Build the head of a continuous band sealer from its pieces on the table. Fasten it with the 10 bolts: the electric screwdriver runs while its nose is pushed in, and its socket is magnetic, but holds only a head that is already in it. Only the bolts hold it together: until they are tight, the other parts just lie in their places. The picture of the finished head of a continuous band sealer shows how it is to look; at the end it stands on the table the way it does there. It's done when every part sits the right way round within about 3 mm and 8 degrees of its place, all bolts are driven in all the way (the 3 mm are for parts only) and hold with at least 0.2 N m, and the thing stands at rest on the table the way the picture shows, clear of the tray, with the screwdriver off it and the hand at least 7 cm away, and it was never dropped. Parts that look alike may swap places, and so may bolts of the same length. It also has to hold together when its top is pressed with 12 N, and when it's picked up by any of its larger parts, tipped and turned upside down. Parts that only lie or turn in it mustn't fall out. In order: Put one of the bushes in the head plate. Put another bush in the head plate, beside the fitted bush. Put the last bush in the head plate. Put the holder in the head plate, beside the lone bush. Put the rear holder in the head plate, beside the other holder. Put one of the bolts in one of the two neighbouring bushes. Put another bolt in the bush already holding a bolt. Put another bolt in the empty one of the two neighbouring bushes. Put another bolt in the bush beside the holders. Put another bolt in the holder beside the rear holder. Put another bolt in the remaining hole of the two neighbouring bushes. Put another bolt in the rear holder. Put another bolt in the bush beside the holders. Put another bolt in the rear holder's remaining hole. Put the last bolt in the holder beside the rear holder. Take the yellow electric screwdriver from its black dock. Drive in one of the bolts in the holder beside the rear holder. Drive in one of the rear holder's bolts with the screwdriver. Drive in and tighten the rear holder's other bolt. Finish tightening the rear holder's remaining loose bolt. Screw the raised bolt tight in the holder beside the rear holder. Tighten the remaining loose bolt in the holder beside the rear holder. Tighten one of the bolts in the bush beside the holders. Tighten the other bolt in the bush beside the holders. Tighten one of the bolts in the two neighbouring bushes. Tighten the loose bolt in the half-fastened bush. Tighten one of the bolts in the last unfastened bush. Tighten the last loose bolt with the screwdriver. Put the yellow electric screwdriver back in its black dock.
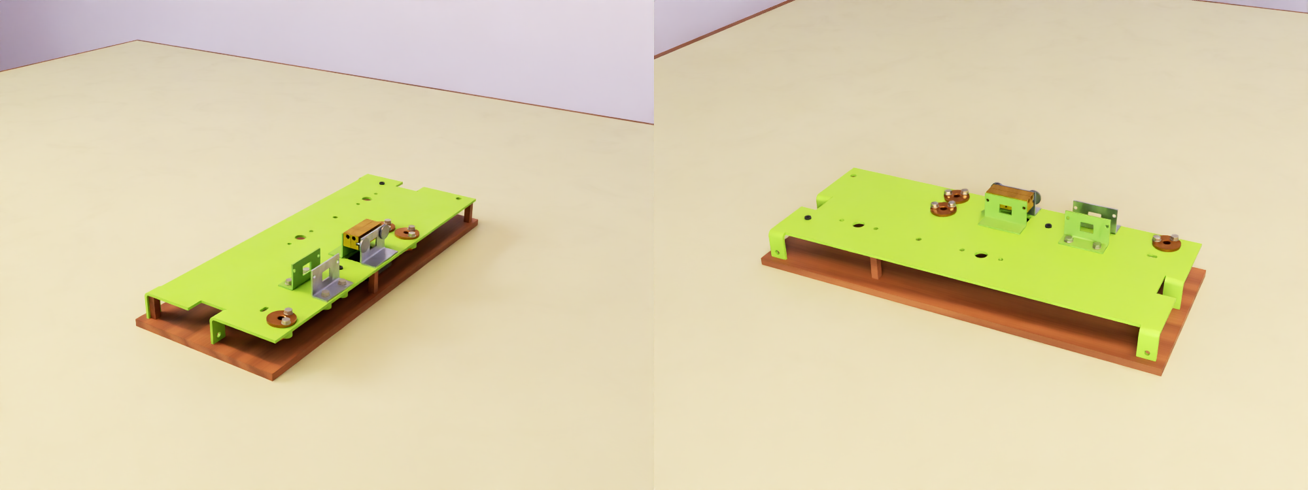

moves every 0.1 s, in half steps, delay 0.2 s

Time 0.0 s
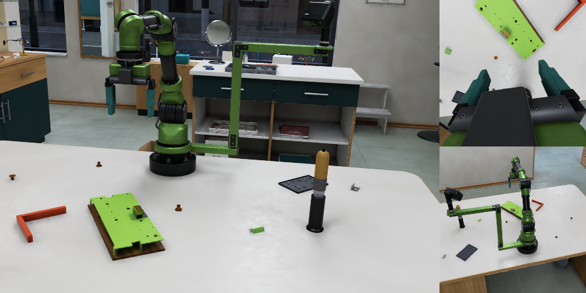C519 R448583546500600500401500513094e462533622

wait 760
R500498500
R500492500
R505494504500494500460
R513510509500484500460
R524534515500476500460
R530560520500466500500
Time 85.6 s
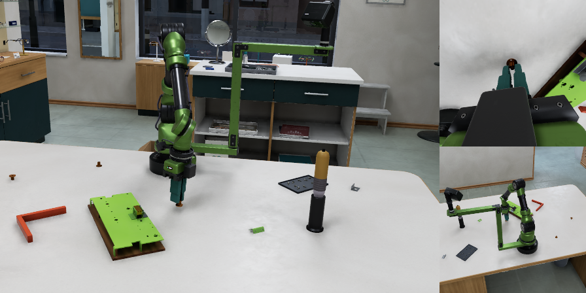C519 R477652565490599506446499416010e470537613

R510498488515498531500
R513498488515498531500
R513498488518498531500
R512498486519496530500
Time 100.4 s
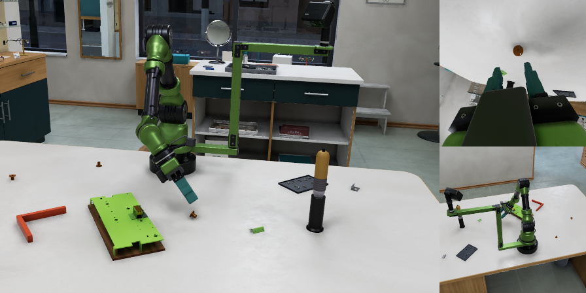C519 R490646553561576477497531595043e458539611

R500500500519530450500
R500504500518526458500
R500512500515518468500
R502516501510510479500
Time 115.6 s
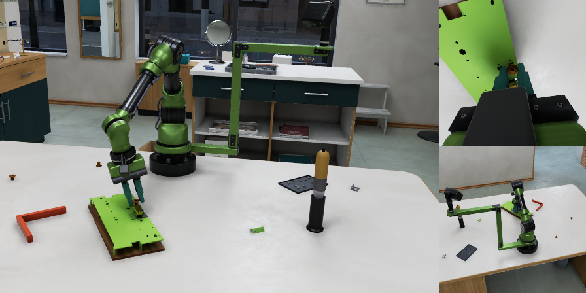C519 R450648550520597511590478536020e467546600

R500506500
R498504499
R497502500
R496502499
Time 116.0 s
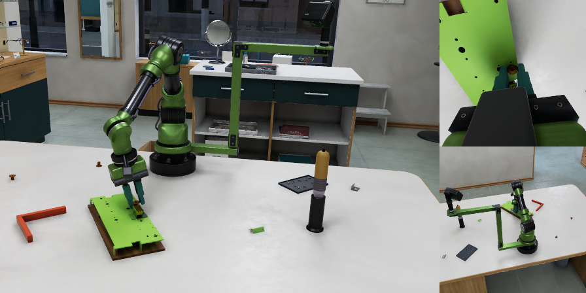C519 R450649550519598512589478541020e467547600

hold
R496500499499500502500
R497502500495500512500
R498502499490500521500
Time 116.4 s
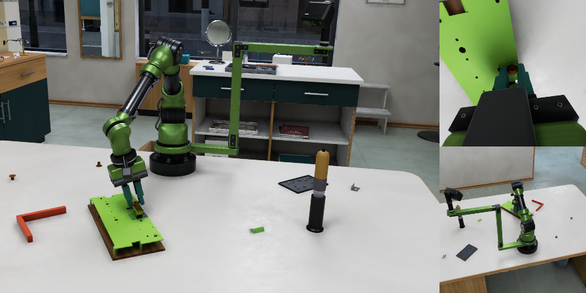C519 R450649550519597512589478540020e467547599

R500502500489500525500
R500502500489500522500
R500506500494500513500
R500506500
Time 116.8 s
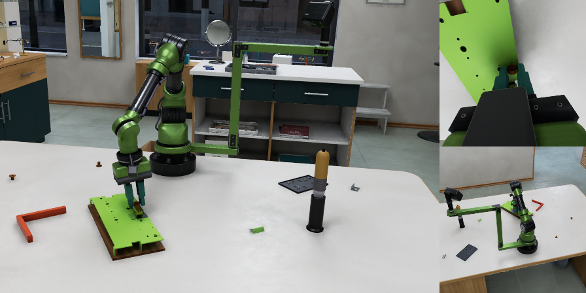C519 R450650550507600507591491541020e472545602

R500508500
R500508500499500502500
hold
hold
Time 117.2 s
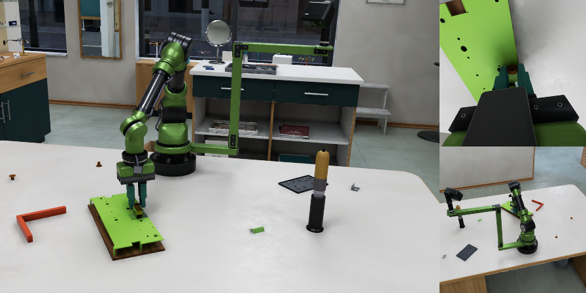C519 R450651550502600504591497541020e474544603

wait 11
R500500500500500500514
R500500500500500500506
hold
hold
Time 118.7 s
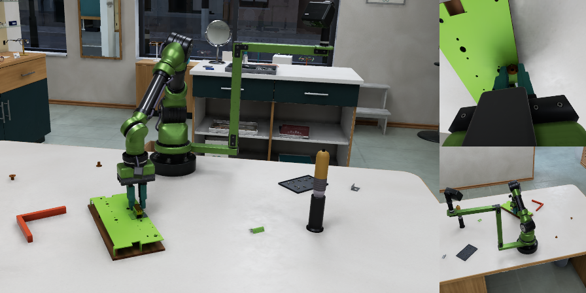C519 R450652550501600504591497541020e474544603

hold
hold
hold
R500494500
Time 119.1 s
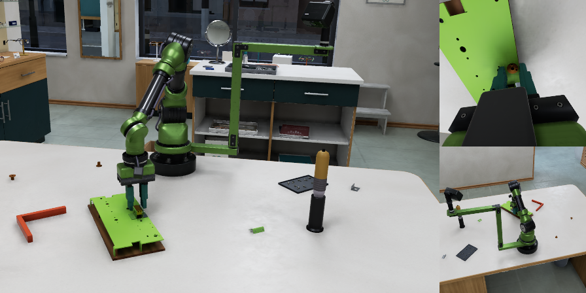C519 R450652550501600504591497541026e474544603

R502484501
R500478500
R500478500
R500484500
hold
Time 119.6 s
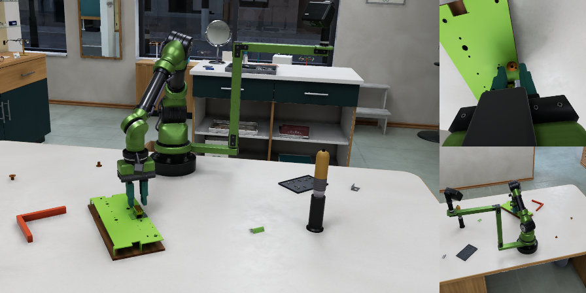C519 R450649551501600504591497541026e474543605

hold
hold
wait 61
R499494502
R499486502
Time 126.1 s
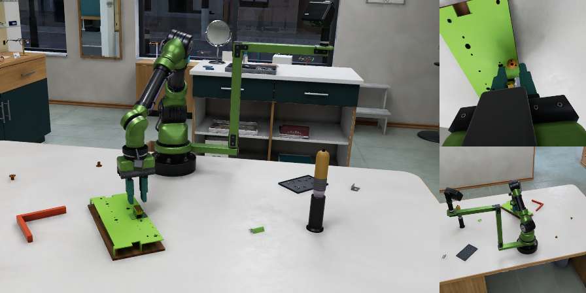C519 R450647551501600504591497541026e474543606

R489482509500508500500
R472482523500518500500
R455486540500530500500
R440494557500540503500
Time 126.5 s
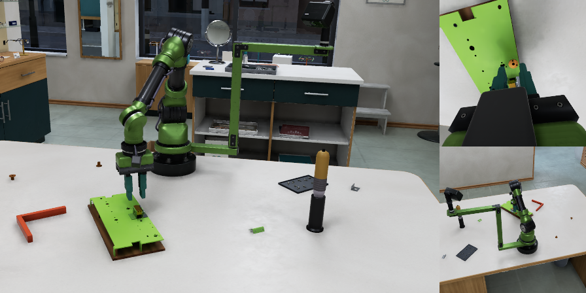C519 R448644552501600504593498538026e474541607

R433500566500546503506
R433504572502548501500
R435504576500550503500
R439502577499550502500
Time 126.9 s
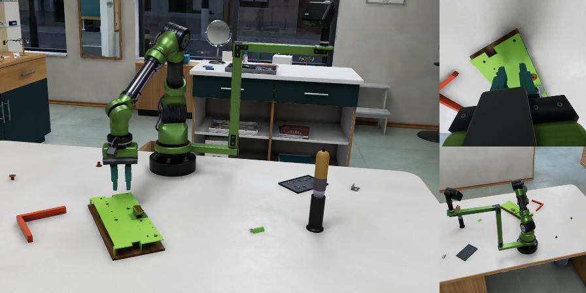C519 R435643565501600503600499508026e471538612

R442502579499548502500
R445504582502548501500
R447504583502548501500
R448502585500550503500
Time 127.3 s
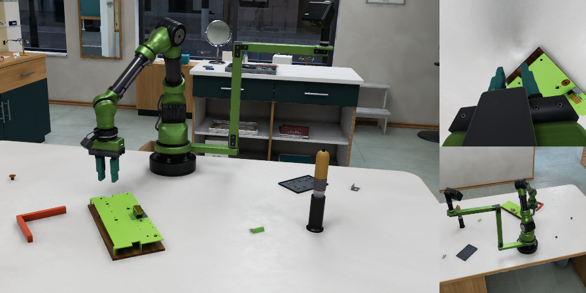C519 R424643579501600502597499476032e467535618

R451502587500550503500
R456504588502550501500
R458506588500550500500
R461504588499550502500
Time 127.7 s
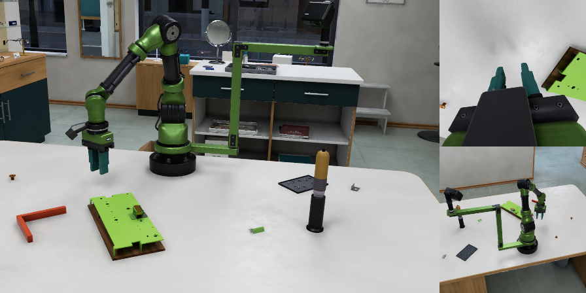C519 R413644598501600501581500442032e463533622

R465502589500552503500e478496516
R469502592502552501500
R473504596500552500500
R476504595500554500500
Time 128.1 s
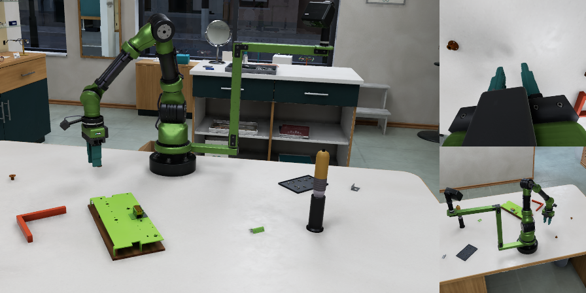C519 R404645620500600501549500413032e459532625

R477504594502554501500
R481504592502554501500
R485508579500546500500
R492512559500534500500
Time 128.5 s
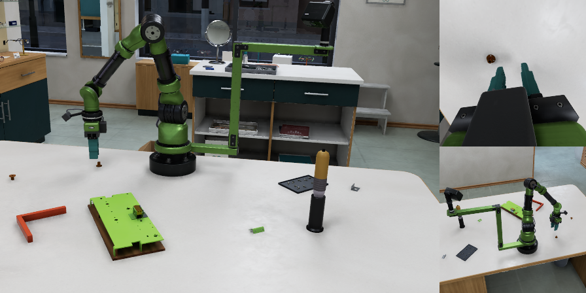C519 R398646640500600500511500401032e452533626

R497516534502520501500
R498516514502508501500
R499512502
R498504499500500500500
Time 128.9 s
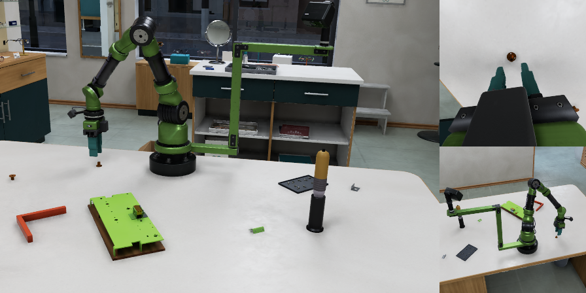C519 R397648651500600500488500401032e445535625

hold
R500500500
hold
hold
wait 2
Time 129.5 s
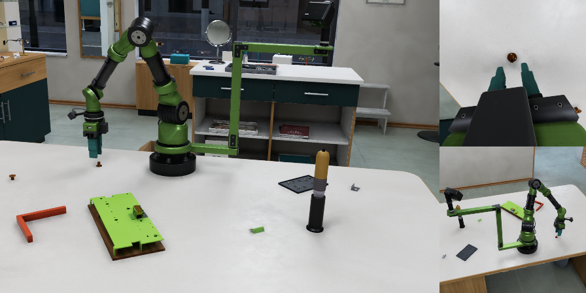C519 R397649651500600500488500401032e443536624

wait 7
R500502500
R500510500
R500518500
R500524500
R500526500500498500500
R500522500
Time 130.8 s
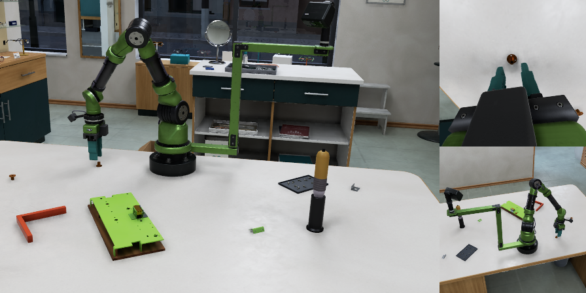C519 R397652651500600500488500401032e441537624

R500514500
hold
hold
R500500500500500500497
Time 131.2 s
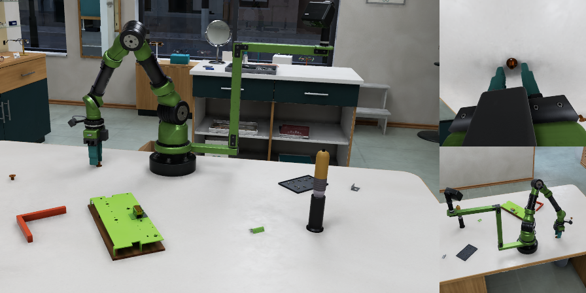C519 R397656651500600500489500401032e437539623

hold
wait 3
R500500500500500500497
hold
R500500500500500500497
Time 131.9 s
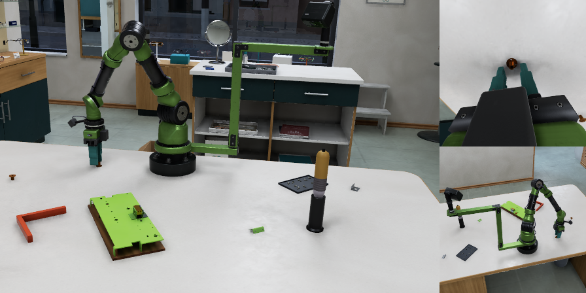C519 R397656651500600500489500401029e437539623

hold
R500500500500500500497
hold
R500500500500500500497
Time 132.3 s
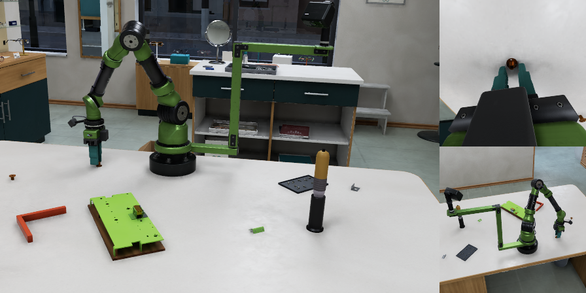C519 R397656651500600500489500401023e437539623

hold
R500500500500500500497
hold
R500500500500500500497
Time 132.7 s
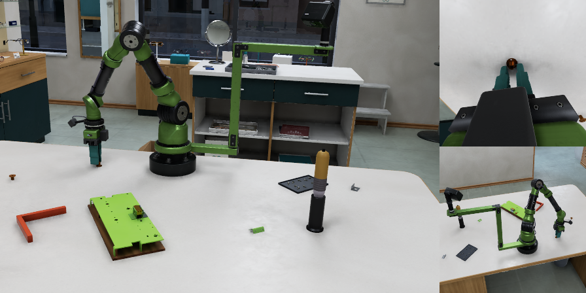C519 R397656651500600500489500401017e437539623

hold
R500500500500500500497
hold
hold
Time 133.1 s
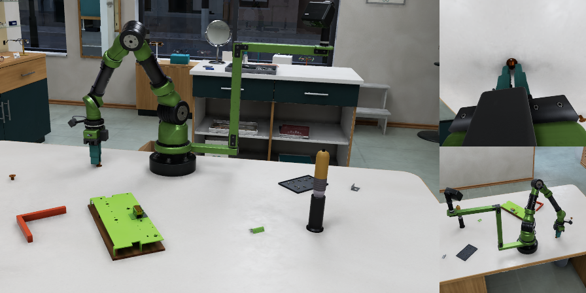C519 R397656651500600500489500401011e437539623

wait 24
R500498500
R500492500
R498486496499498502500
R496478483492488501500
R494472471484478500500
